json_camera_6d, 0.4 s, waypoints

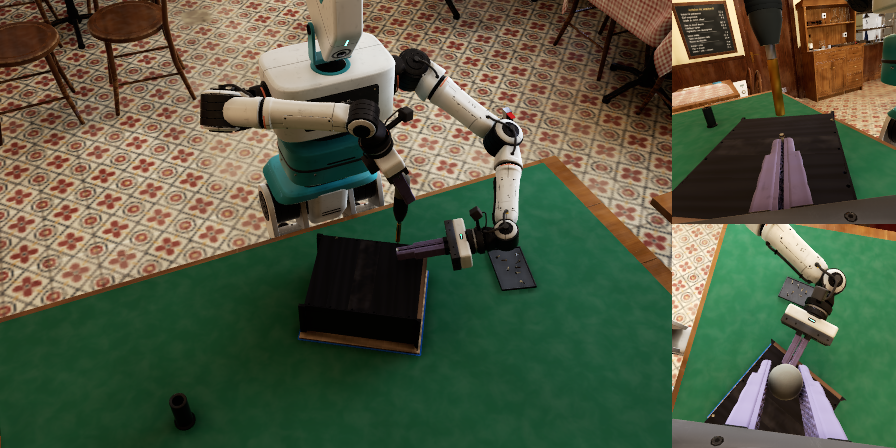R 157 -73 1521, 40 53 75, 37 65 -66, 34. L 164 74 1660, -98 18 13, -3 -71 70, 2. Base. Camera 2160, -2 -70 -71
{"right": {"position": [0.157, -0.073, 1.521], "rotation": [0.839, -0.540, -0.062, 0.372, 0.653, -0.660], "gripper": 0.034}, "left": {"position": [0.164, 0.074, 1.660], "rotation": [-0.219, -0.683, -0.697, -0.031, -0.709, 0.704], "gripper": 0.002}, "base": [0.000, 0.000, 0.000]}

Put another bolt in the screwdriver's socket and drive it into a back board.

{"right": {"position": [0.157, -0.058, 1.529], "rotation": [0.839, -0.541, -0.062, 0.372, 0.652, -0.660], "gripper": 0.001}, "left": {"position": [0.164, 0.073, 1.660], "rotation": [-0.219, -0.683, -0.697, -0.031, -0.709, 0.704], "gripper": 0.000}, "base": [0.000, 0.000, 0.000]}
